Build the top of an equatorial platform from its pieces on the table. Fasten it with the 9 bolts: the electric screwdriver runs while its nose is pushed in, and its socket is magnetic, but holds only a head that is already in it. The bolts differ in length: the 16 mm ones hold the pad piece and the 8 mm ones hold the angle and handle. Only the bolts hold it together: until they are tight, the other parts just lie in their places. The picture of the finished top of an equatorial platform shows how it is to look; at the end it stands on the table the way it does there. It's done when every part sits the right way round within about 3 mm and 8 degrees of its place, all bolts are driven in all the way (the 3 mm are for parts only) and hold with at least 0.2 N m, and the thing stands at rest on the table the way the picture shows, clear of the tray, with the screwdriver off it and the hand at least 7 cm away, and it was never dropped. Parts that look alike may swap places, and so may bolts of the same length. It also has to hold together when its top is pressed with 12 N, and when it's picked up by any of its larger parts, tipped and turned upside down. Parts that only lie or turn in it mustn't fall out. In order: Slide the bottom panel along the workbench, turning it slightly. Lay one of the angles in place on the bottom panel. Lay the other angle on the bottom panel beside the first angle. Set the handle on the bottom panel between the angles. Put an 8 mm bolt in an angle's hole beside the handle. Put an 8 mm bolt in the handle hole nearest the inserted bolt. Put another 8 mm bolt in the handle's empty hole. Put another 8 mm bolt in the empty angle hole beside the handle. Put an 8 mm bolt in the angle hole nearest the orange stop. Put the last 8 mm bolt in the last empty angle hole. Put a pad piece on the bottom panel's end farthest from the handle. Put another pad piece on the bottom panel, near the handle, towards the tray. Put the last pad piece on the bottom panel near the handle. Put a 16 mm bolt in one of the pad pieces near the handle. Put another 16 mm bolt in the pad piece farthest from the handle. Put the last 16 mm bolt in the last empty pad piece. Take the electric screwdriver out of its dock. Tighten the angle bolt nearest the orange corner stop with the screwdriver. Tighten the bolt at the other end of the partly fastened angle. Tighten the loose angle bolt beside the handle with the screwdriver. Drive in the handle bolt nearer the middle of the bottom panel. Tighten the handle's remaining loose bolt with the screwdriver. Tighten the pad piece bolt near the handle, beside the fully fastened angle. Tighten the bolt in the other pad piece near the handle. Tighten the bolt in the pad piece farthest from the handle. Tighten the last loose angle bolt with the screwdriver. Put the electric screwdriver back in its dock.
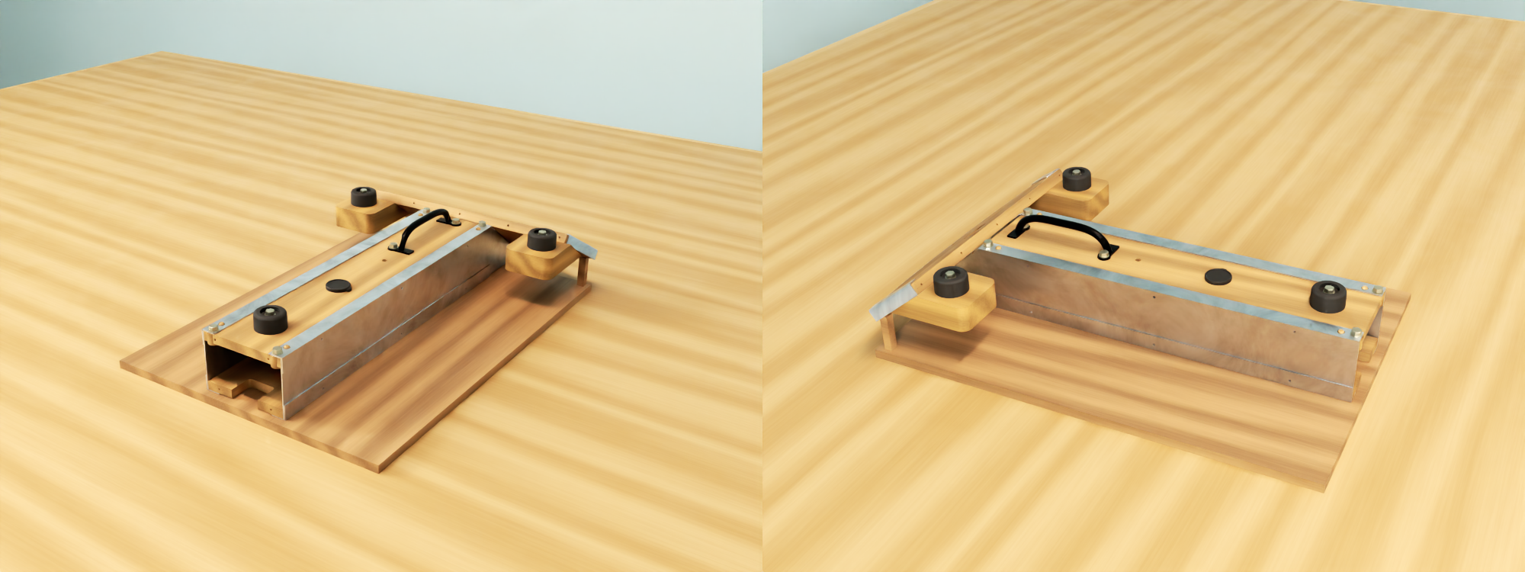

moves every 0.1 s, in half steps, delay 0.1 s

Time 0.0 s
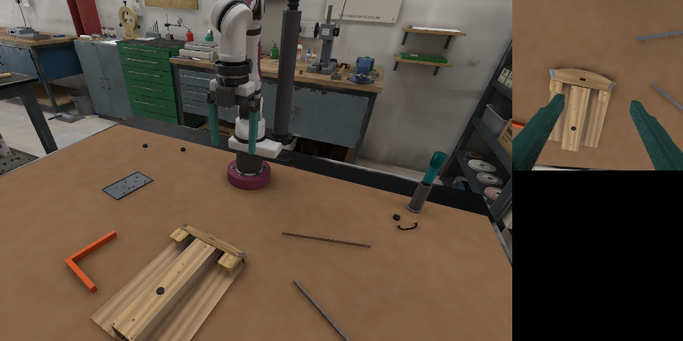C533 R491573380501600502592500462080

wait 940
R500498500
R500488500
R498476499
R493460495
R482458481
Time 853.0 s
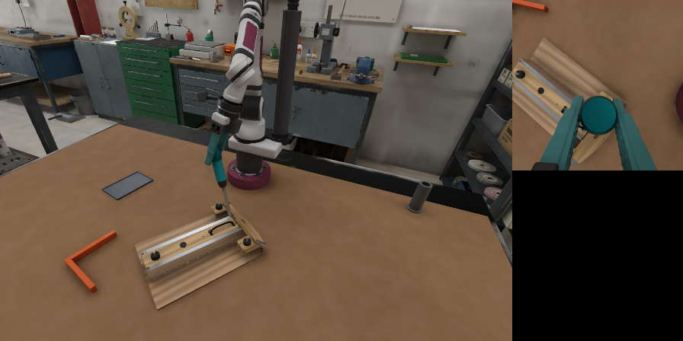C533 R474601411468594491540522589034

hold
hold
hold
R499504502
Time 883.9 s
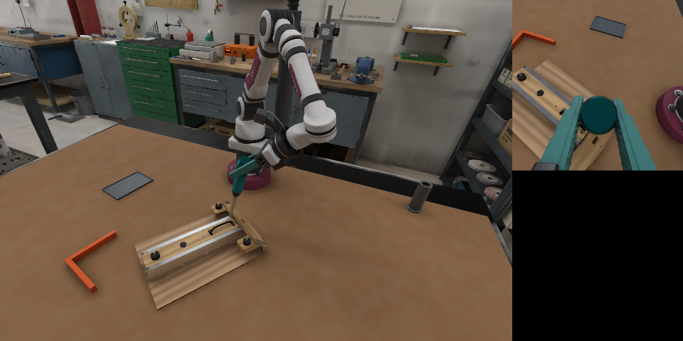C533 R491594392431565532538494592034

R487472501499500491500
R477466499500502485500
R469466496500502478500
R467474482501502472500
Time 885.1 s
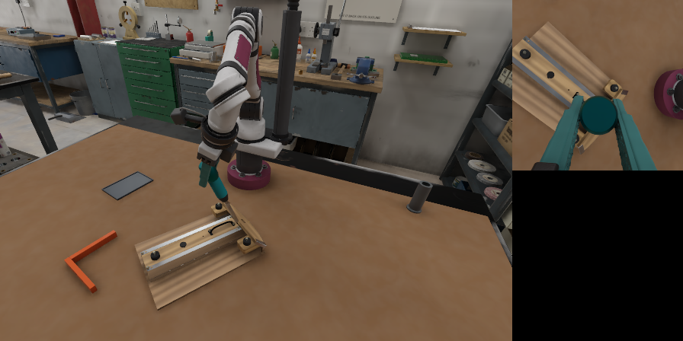C533 R475593381475590536534474590034

R499516502
R504506502
hold
R500500500501500498500
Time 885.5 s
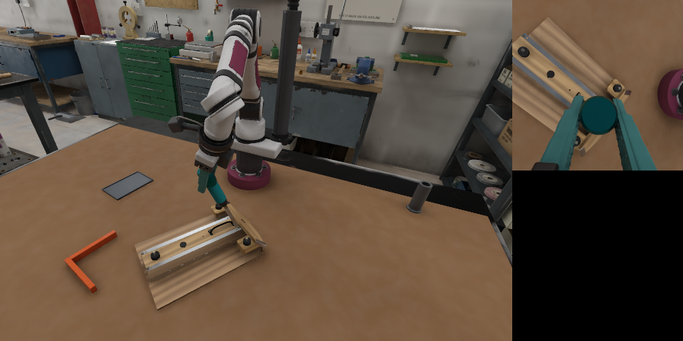C533 R475596381476591535533474591034

hold
hold
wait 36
R503500499
R504504500
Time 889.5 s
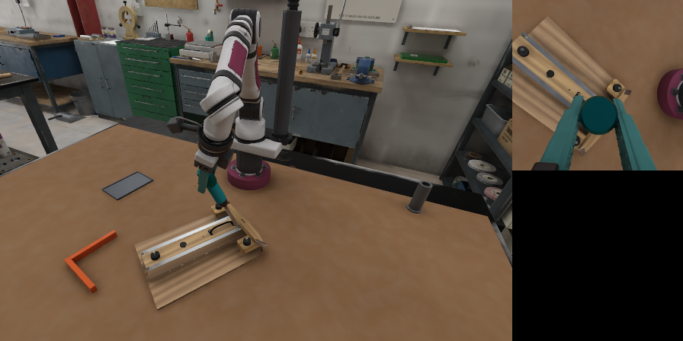C533 R475597381477591535533473590034

R504506500
R504506502
R504504502
R502502501
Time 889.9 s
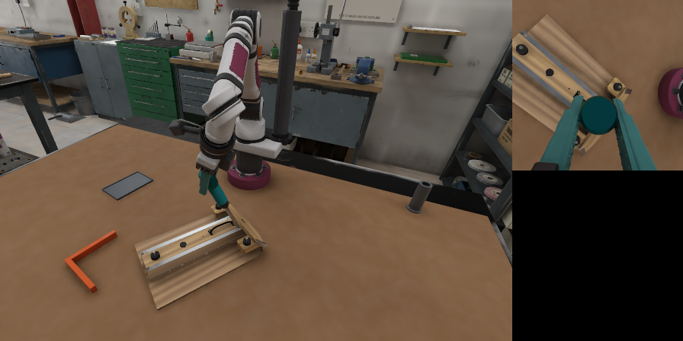C533 R475598381477591535533473590034

R502502501
R502502501
R502502501
hold
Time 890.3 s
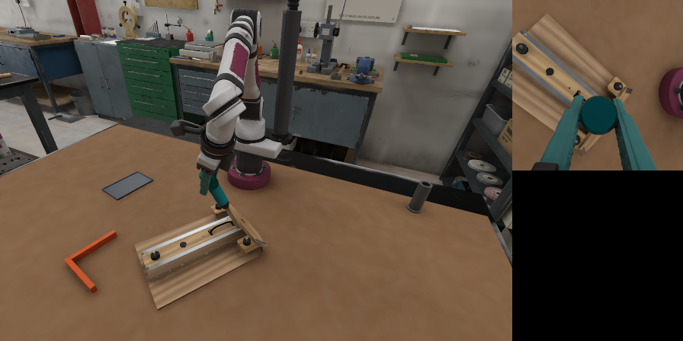C533 R476598381477591535533474591034

hold
R502502501
hold
hold
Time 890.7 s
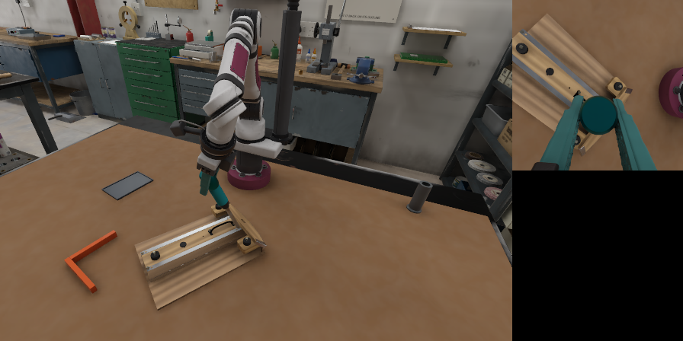C533 R476598381476591535533474591034

R502504501
R504506502
R506506502
R504506502
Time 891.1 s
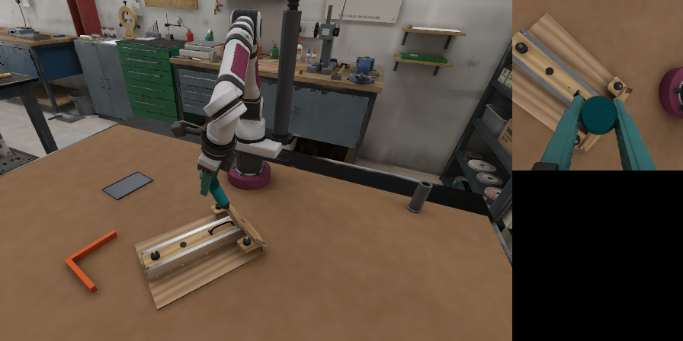C533 R476599381476590535533473590034

hold
hold
hold
hold
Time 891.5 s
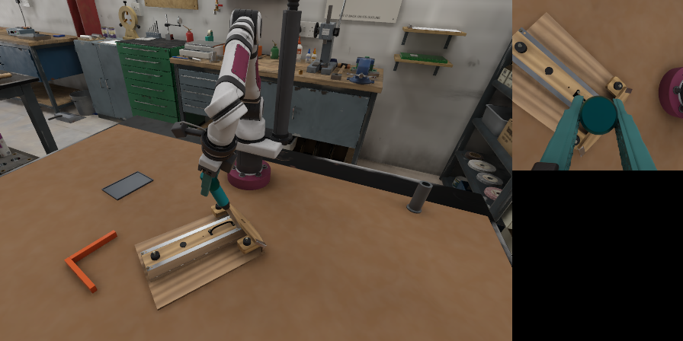C533 R476599381476590535533473590034

R500500500
R498496499
hold
hold
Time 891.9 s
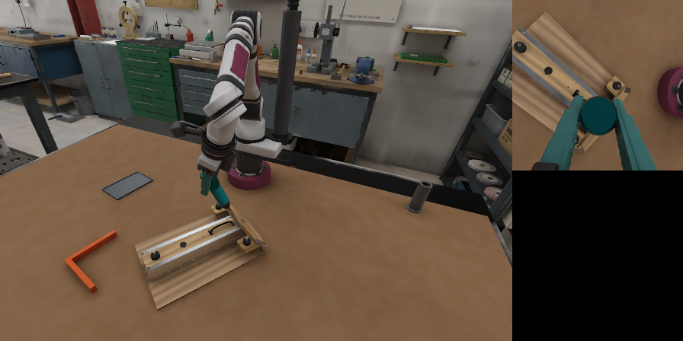C533 R476599381477590536533473590034

hold
hold
hold
hold
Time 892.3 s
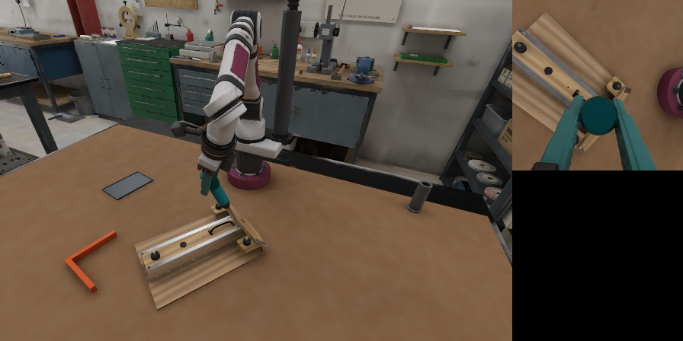C533 R476599381477590536533473590034

R498498499
R496496498
R494494498
R494490498
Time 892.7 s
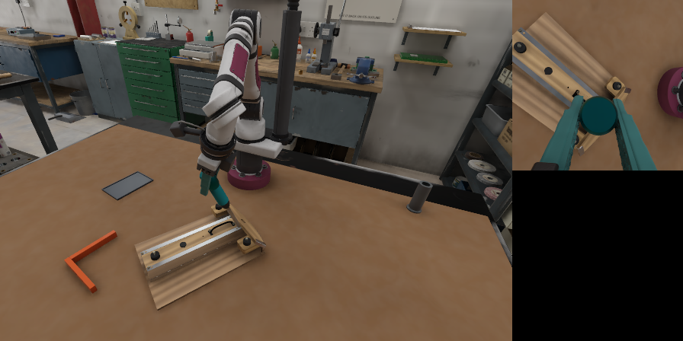C533 R476598381477591536533473590034

R504488502498500506500
R515484506496500509500
R528482512493500517500
R538480514493500523500
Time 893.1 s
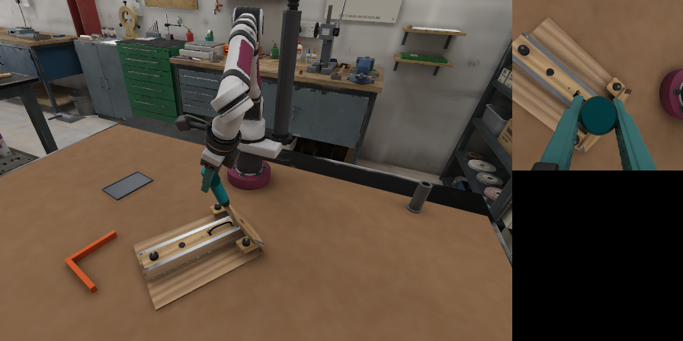C533 R477596382472590533534478591034

R545482517491500527500
R549484518490502528500
R545488517490502524500
R536492513492502518500
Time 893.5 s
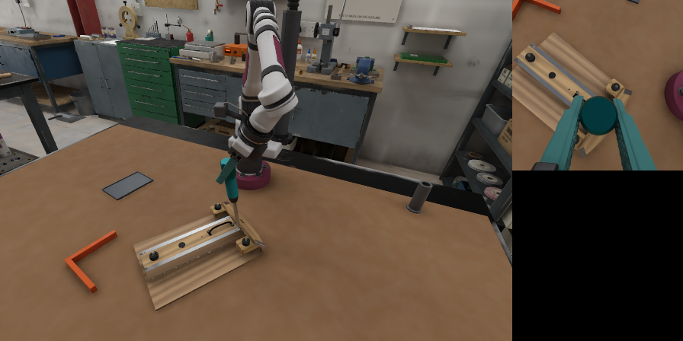C533 R486593385453584526538493592034

R522496509496500514500
R513496505499500508500
R507496503
hold
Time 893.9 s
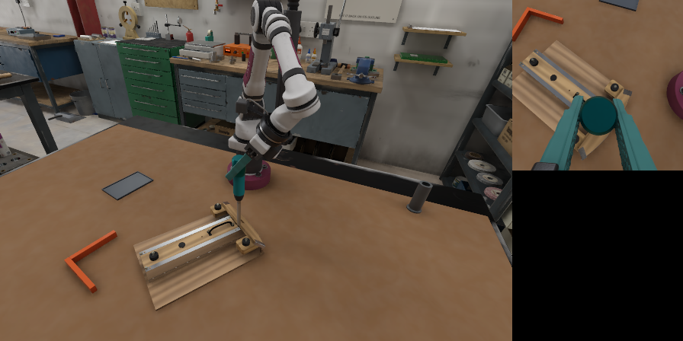C533 R490592387446581523538499592034

hold
hold
hold
hold
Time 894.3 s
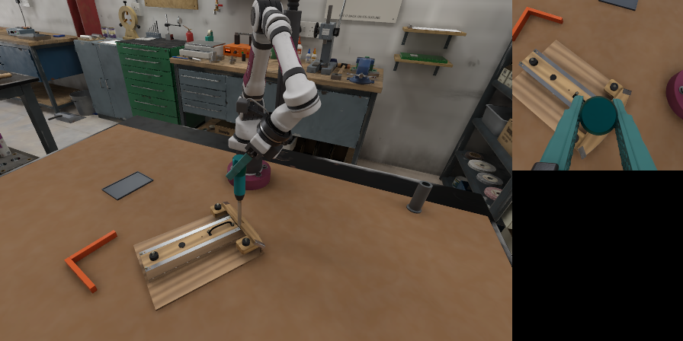C533 R491592387446581524538499592034

hold
hold
hold
hold
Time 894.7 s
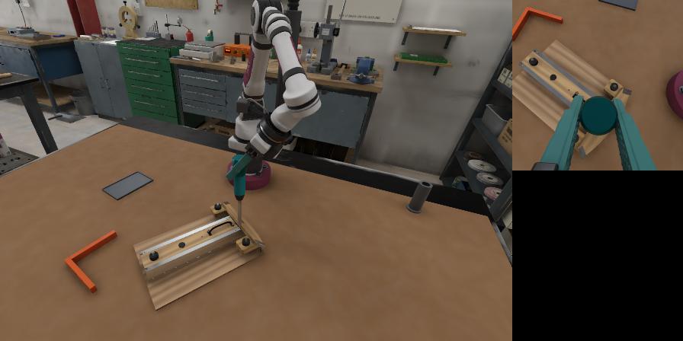C533 R491592387446581524538498592034

hold
hold
hold
hold
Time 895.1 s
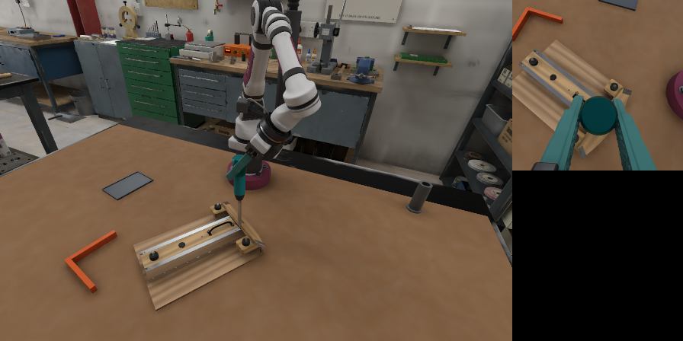C533 R491592387446581524538498592034

R500500500499500502500
hold
R500498500
hold
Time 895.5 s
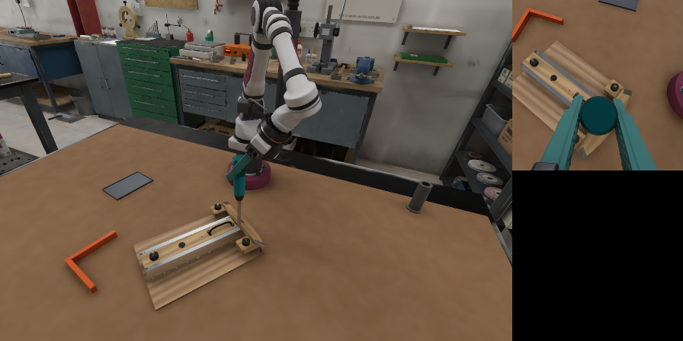C533 R490593387445580523538499592034

hold
hold
hold
hold
hold
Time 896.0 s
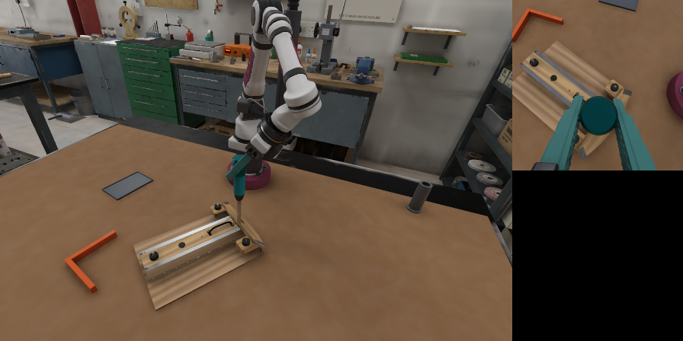C533 R490592387445581523538499592034

hold
hold
hold
hold
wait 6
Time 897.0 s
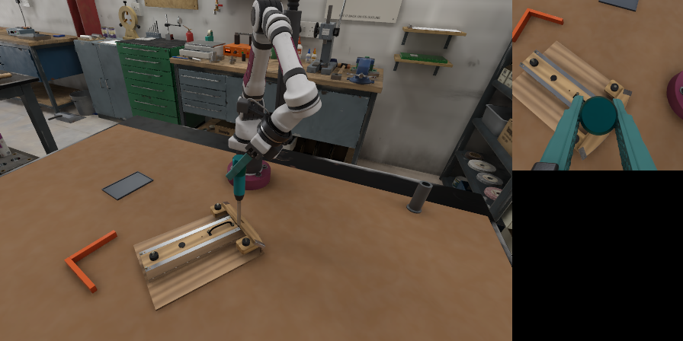C533 R490592387445581523538499592034

hold
hold
hold
hold
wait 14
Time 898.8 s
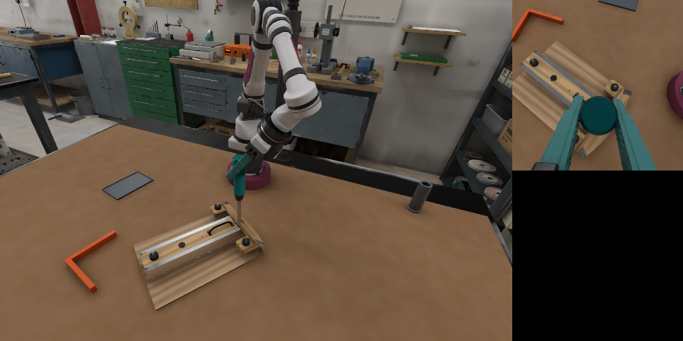C533 R490592387445581523538499592034

hold
hold
hold
hold
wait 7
